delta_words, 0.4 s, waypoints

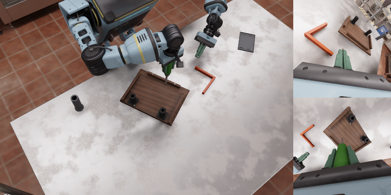R 106 930 666, 0 100 0, -82 0 -58, 33. L 297 1111 885, -43 51 -75, -90 -36 27, 2. Base. Camera 1961, 1 88 48, 100 -1 0

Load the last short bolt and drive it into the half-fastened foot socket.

R right 22 up 31 away 85 tipaway 1 close 33 L left 87 up 11 near 48 tipnear 17 cw 19 tipright 2 close 2 B500500500
